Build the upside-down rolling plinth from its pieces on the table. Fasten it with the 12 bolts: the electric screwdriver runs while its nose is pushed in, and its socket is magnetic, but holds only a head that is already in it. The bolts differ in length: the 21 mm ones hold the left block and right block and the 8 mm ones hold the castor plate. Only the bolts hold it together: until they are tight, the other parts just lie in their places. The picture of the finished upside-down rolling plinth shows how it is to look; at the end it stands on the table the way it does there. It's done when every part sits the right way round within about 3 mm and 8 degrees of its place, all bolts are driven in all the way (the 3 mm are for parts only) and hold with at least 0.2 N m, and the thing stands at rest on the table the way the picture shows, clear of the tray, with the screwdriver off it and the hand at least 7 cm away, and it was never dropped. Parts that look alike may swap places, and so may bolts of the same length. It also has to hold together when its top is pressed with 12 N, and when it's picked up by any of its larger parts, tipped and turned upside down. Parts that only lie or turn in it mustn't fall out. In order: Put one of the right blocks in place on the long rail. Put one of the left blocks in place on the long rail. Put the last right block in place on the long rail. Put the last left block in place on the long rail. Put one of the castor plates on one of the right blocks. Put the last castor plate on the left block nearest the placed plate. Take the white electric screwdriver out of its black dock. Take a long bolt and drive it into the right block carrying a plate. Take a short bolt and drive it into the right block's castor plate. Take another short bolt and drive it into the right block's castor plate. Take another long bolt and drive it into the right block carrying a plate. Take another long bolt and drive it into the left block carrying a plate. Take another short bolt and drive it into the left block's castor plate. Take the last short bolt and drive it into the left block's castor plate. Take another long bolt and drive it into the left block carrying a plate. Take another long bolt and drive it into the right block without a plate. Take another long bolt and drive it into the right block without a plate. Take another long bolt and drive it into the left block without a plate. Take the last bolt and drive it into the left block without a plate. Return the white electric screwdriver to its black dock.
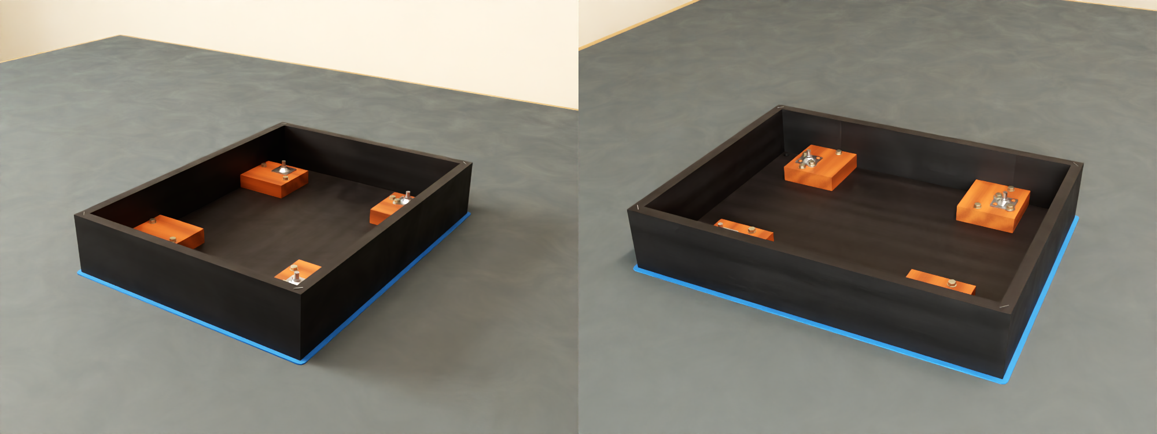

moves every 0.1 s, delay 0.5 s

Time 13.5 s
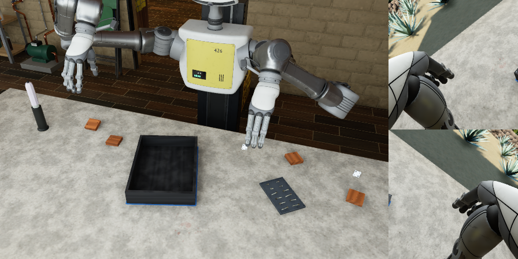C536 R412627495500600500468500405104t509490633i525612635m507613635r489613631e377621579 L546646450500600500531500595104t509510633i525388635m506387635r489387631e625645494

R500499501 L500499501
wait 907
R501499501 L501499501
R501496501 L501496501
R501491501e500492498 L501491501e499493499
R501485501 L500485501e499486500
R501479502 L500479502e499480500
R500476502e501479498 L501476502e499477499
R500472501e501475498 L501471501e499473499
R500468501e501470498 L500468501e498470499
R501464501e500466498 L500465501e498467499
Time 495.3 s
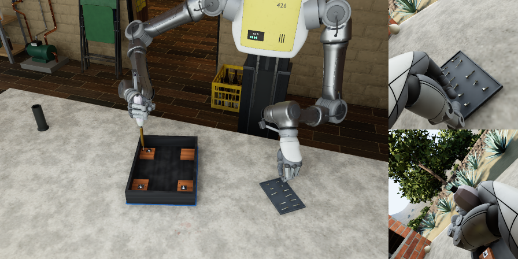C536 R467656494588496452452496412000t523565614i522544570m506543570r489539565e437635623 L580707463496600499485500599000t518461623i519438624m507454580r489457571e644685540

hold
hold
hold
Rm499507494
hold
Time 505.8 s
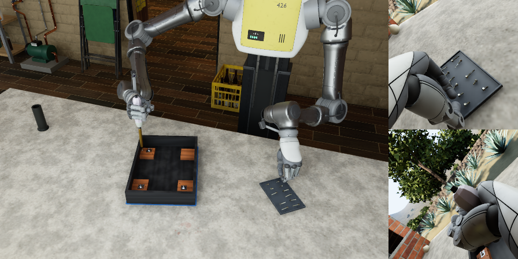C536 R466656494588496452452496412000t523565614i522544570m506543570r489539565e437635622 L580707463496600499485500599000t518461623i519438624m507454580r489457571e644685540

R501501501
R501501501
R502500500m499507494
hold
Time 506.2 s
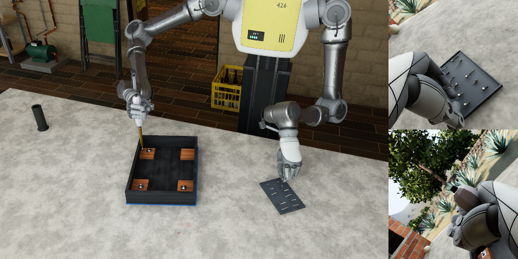C536 R466656495588496452452496412000t523565614i522544570m506543570r489539565e437635623 L580707463496600499485500599000t518461623i519438624m507454580r489457571e644685540

R501500501
hold
R501500501
hold
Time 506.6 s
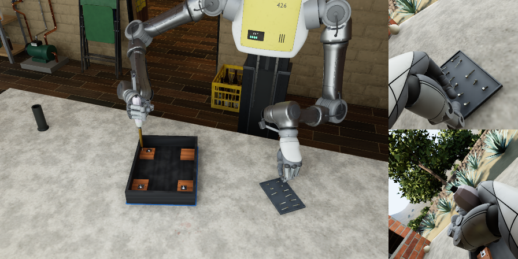C536 R466657495588496453452496412000t523565614i522544570m506543570r489539565e437635623 L580707463496600499485500599000t518461623i519438624m507454580r489457571e644685540

hold
hold
hold
hold
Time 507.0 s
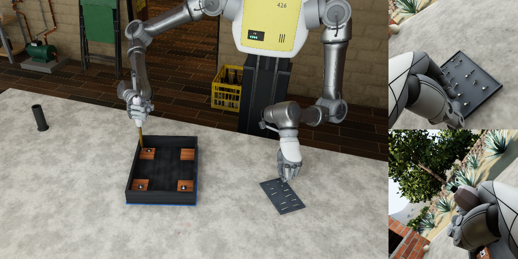C536 R466657495588497452452496412000t523565614i522544570m506543570r489539565e437635622 L580707463496600499485500599000t518461623i519438624m507454580r489457571e644685540

hold
hold
hold
Rm500507495
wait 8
Rm501507494
hold
hold
hold
Rm500507494
hold
Rm499507494
hold
hold
hold
hold
Ri500507493
R501499501
R501496501
R501494501
R502494500500500500500
hold
R502498500
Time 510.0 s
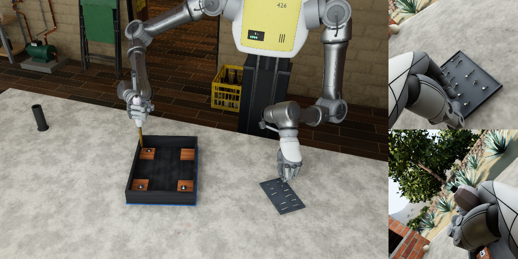C536 R466657495588497452452496412000t523565614i522544570m506543570r489539565e437635623 L580707463496600499485500599000t518461623i519438624m507454580r489457571e644685540

R501500500i501506493
R501501500
R501501500
R502501501
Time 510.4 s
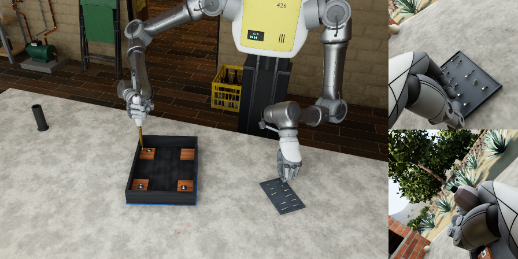C536 R466656495588496452452497412000t523565614i522544570m506543570r489539565e437634623 L580707463496600499485500599000t518461623i519438624m507454580r489457571e644685540

hold
R501500501
hold
Rm501507495
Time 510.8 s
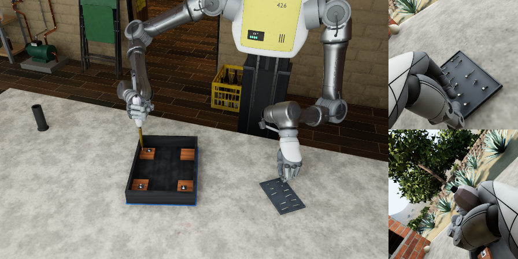C536 R466657494588496452452497412000t523565614i522544570m506543570r489539565e437635622 L580707463496600499485500599000t518461623i519438624m507454580r489457571e644685540

Ri501506493
R502498501
hold
hold
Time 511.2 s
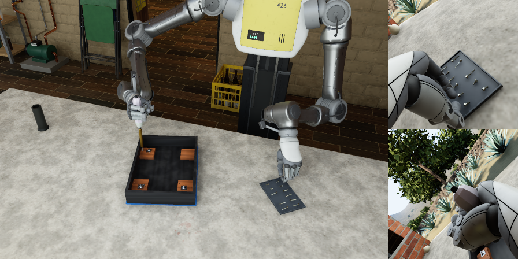C536 R466657494588496452452497412000t523565614i522544570m506543570r489539565e437635622 L580707463496600499485500599000t518461623i519438624m507454580r489457571e644685540

Rm500507494
hold
hold
Rm499507494
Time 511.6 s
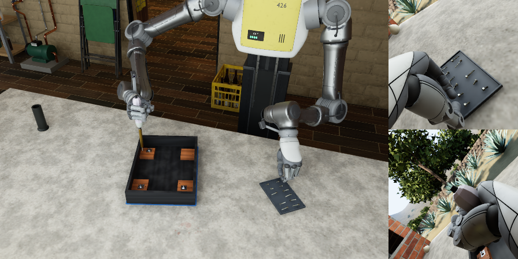C536 R466657494588496452452497412000t523565614i522544570m506543570r489539565e437635622 L580707463496600499485500599000t518461623i519438624m507454580r489457571e644685540

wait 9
Rm500507495
hold
hold
hold
hold
Rm501507494
hold
hold
hold
hold
Rm500507494
hold
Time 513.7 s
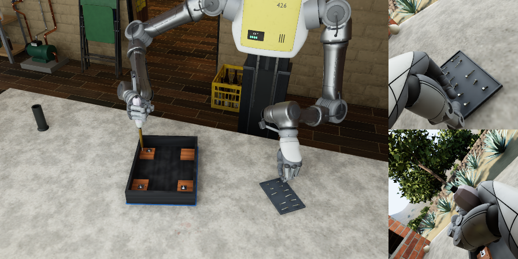C536 R466657494588496452452497412000t523565614i522544570m506543570r489539565e437635622 L580707463496600499485500599000t518461623i519438624m507454580r489457571e644685540

hold
Rm499507494
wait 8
Ri500506492
Rm500507495
hold
hold
hold
Rm501507494
R501500501
R501503501i501506493
R501504501
R502504500
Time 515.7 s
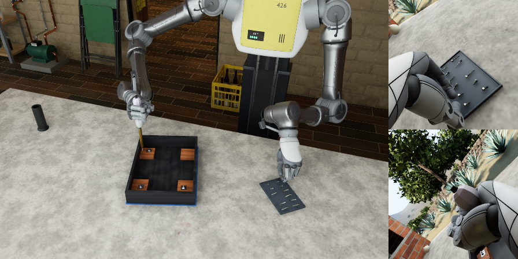C536 R466657494588496452452497412000t523565614i522544570m506543570r489539565e437635622 L580707463496600499485500599000t518461623i519438624m507454580r489457571e644685540

R502503500
hold
R501500501m499507494
R502501501
R503502500
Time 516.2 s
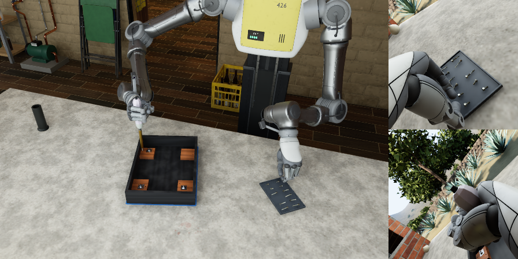C536 R466659495588496453452497412000t523565614i522544570m506543570r489539565e437636622 L580707463496600499485500599000t518461623i519438624m507454580r489457571e644685540

R503503500
R502503500
hold
hold
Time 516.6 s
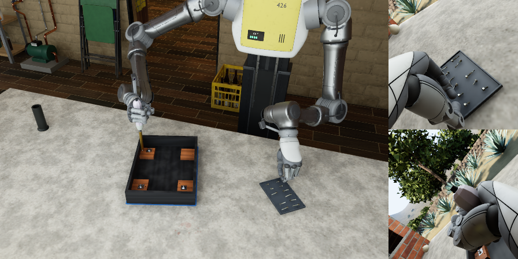C536 R466660494588496453452496412000t523565614i522544570m506543570r489539565e438637621 L580707463496600499485500599000t518461623i519438624m507454580r489457571e644685540

hold
Re498498497
R501502501 Lt500501500
R501503501 L497503500i500499500
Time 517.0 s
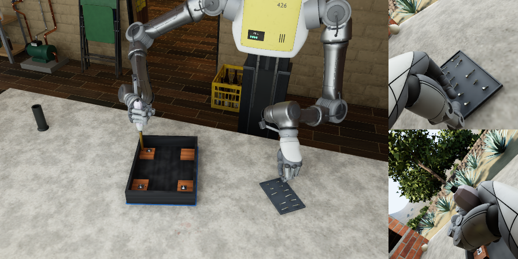C536 R466661494588497453452496412000t523565614i522544570m506543569r489539564e438637621 L580707463496600499485500599000t518461623i519438624m507454580r489457571e644685540

L493509499500500501500
Rm500507495 L493511499t500501500i500499500
R501503501 L496510499t500501500
L499508497
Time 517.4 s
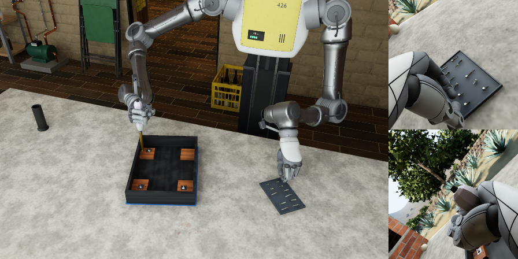C536 R466661494588497453452496412000t523565614i522544570m506543569r489539565e437636621 L580707463496600499485500599000t518461623i519438624m507454580r489457571e644685540

L501505496
L502502497
R501503500
Lt500501500
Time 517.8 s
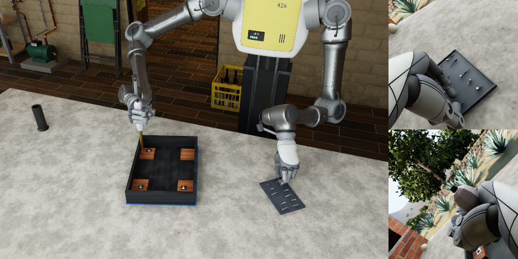C536 R466661494588498453452496412000t523565614i522544570m506543570r489539565e437636621 L577711463496600499485500599000t518462623i519437624m506453580r489457571e642685541

R501503501
R500503501
hold
L501501500
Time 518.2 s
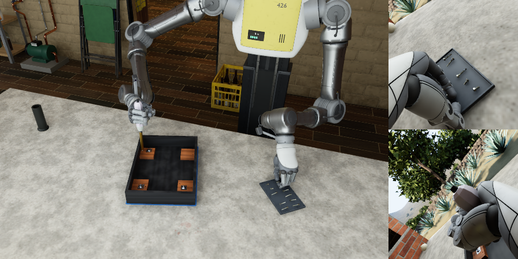C536 R467662494588498453453496412000t523565614i522544570m506543570r490539565e437636620 L577713461495600499485500599001t518462622i519437624m506453580r489457571e642685540

R501503501
Lt500501501
L500502501t500499501i500502500
Lt500500501i500501499
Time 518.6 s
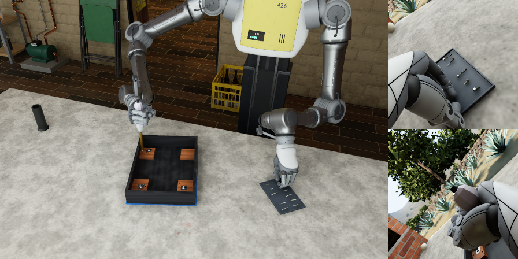C536 R467662494588498453453496412000t523565614i522544570m506543570r490539565e437636620 L577713461495600499485500599001t518462622i519437624m506453580r489457571e642685540

Lt500497499i500504498m500500499r500500499
L501501500t500495498i501507497m500500496r500500497
Rm501507494 L501501500i501506498
Lt500497499m500500497r500500497
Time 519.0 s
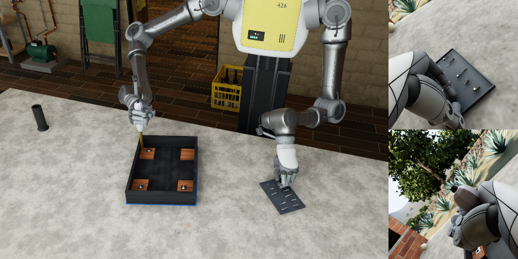C536 R467662494588498453453496412000t523565614i522544570m506543570r490539565e437636620 L577713461495600499485500599001t518462622i519437624m506453580r489457571e642685540

Lt500498500i500502500m500500497r500500497
Rm500507494 Lt500498500m500500497r500500497
Lt500498500i500502500m500500497r500500497
Lt500497499i501503499m500500497r500499497
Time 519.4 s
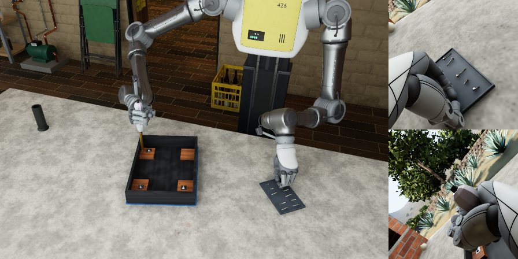C536 R467662494588498453453496412000t523565614i522544570m506543570r490539565e437636620 L577713461495600499485500599000t518459621i519440622m507454578r489457570e642685540

Rm499507494 Lt500497499m500500497r500499497
Lt500496499m500500497r500499497
Lt500496499i500503499m500499498r500499498
R501503501r499507493 L501501500t500496499m500499498r500499498
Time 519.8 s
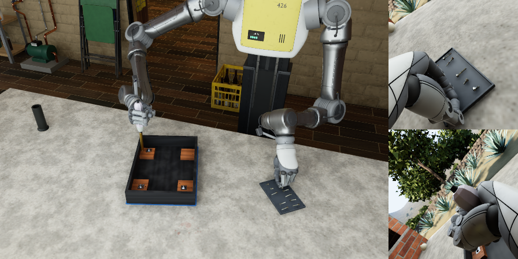C536 R467662494588498453453496412000t523565614i522544570m507543570r490539565e437636620 L577713461495600499485500599000t519457621i520443622m507454574r489457566e642685540

L501502500t500496499m500498499r500498499
R500503501 Lt500496499
L501503501m500499499
R501504500
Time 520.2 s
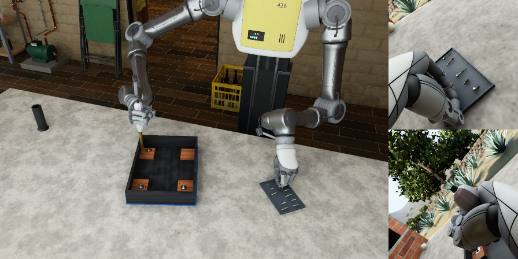C536 R467662494588498453453496412000t523565614i522544570m506543569r490539565e437636620 L577713461495600499485500599000t519456621i520444622m507453570r489456562e642685540

hold
hold
Le489504510
L501501501
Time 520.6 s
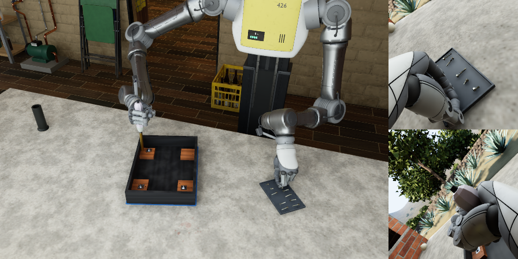C536 R466663494588498453453496412000t523565614i522544570m506543569r489539565e437636620 L577713461495600499485500599000t519456621i520444622m507451568r489454561e642685540

R500503501 L500495501e501499496
L500488500t500497499m500500501e509495485
L500483499t500498499i500502499
L500484500t500498499m500501502r500501501
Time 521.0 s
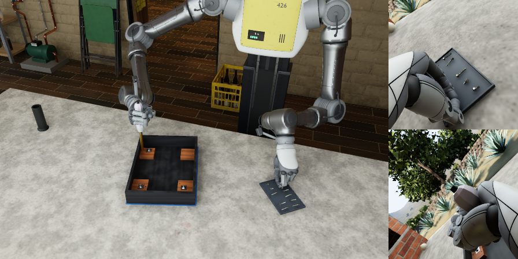C536 R467663494588498453453496412000t523565614i522544570m506543569r489539564e437637620 L577713461495600499485500599000t519456621i520444622m507451567r489453561e642685540

R500503502 L499490501t500498499
Lt500497499i500503499m500500502r500501502
R501504501 Lt500497499
Rm500507495 Lt500497499m500500501
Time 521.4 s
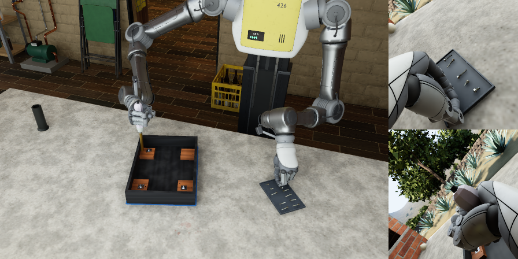C536 R467663494588498453453496412000t523565614i522544570m506543569r489539564e437637620 L577710461495600499485500599000t519456622i520444622m507451568r489453561e641685539

hold
hold
hold
hold
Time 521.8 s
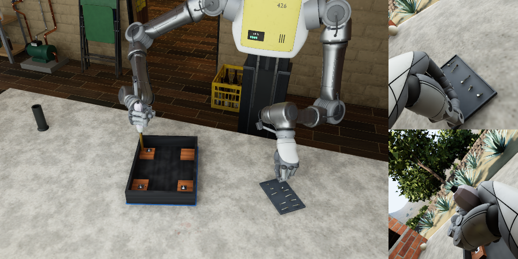C536 R467663494588498453453496412000t523565614i522544570m506543569r489539565e437637620 L576707461495600499485500599000t519456622i520444623m507452569r489455562e641685538

hold
R500504501
hold
hold
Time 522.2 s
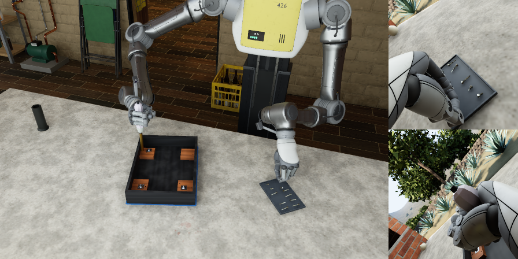C536 R467663494588498453453496412000t523565614i522543570m506543569r489539564e437637620 L577707461495600499485500599000t519456622i520444623m507452570r489455563e641685538

hold
hold
hold
hold
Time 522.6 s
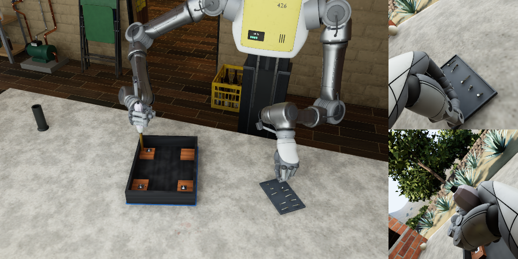C536 R467663494588498453453496412000t523565614i522544570m506543570r489539564e437637620 L577707461495600499485500599000t519456622i520444623m507452570r489455563e641685538

hold
hold
Rr499508494
hold
Rm500507494
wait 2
Rr499507493
hold
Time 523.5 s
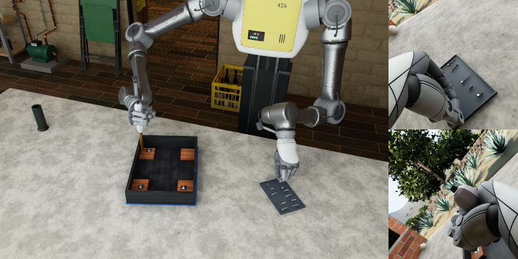C536 R467663494588498453452496412000t523565614i522544570m506543570r489539565e437637620 L577707461495600499485500599000t519456622i520444623m507452570r489455563e641685538

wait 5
Rm499507494
hold
hold
Rr499507492
hold
Lt500496498
Lt500496498
Rm500507494 Lt500496498
Rr500507493 Lt500496498
Lt500496498
Lt500496498
Lt500496498
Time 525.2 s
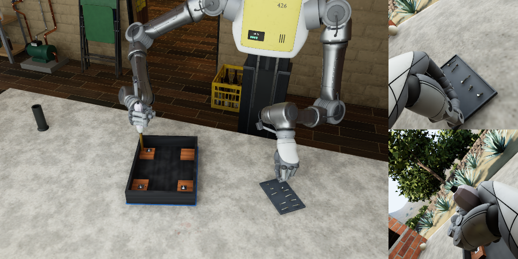C536 R467663494588498453452496412000t523565614i522544570m506543569r489539564e437637620 L577707461495600499485500599000t519456622i520444623m507452570r489455563e641685538

Lt500496498
Lt500496498
Rr499507493 Lt500496498
Lt500496498
Lt500496498
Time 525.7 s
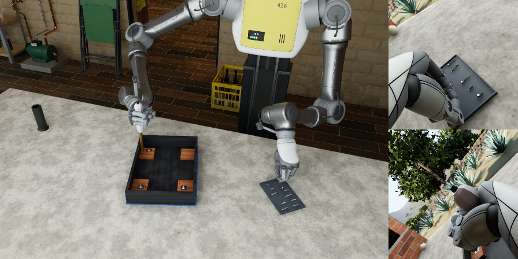C536 R467663494588498453453496412000t523565614i522544570m506543569r490539564e437637620 L577707461495600499485500599000t519456622i520444623m507452570r489455563e641685538

Lt500496498
Lt500496498
Lt500496498
Lt500496498
Lt500496498
Lt500496498
Rm500508495 Lt500496498
Lt500496498
Lt500496498
Rr499507493 Lt500496498
Lt500496498
Rm500507494 Lt500496498
Lt500496498
Lt500496498
Ri500506493 Lt500496498
Lt500496498
Lt500496498
Lt500496498
Lt500496498
Lt500496498
R500502502 L501497501t500496498
R499496502 L500489503500501499500t500496498
R500486502 L497483504500505496500t500496498
R503473501 L489486504500514489500t500496498e498491478
R512461498499498499500 L483492504500522483500t500496498
R527464493500494500500 L482495504498525481500t500496498
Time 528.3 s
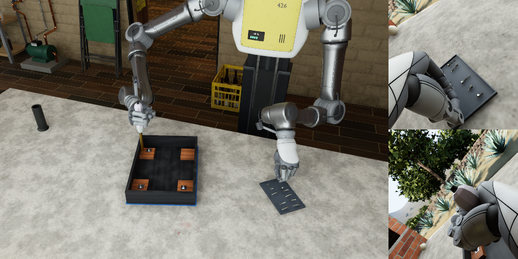C536 R467663494588498453452496412000t523565614i522544570m506543570r489539565e437637620 L577707461495600499485500599000t519456622i520444623m507452570r489455563e641685538

R541472488500490500500 L482496503497525481500t500496498
R548480485500488501500 L482497503495525481500t500496498
R550485484500488501500 L482498504493525482500t500496498
R551488483500487501500m499507494 L482497505491526483500t500496498e502487477
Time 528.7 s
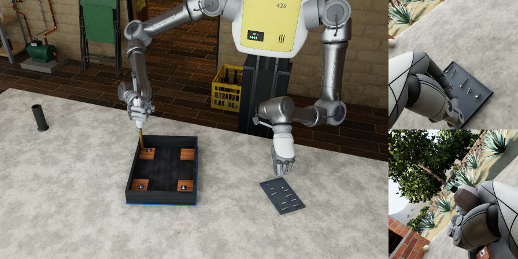C536 R468653494588496453453497412000t523565614i522544570m506543570r489539565e436633622 L573701463510599498504501600000t519456622i520444623m507452570r489455563e640682531

R553489483500486501500 L483497506490526484500t500496498
R553489483501487501500 L485498506488525485500t500497498
R553489484501487502500i501506492 L485499506487525487500t500497498
R554488485500487502500m500507494 L486498506486526488500t500496499
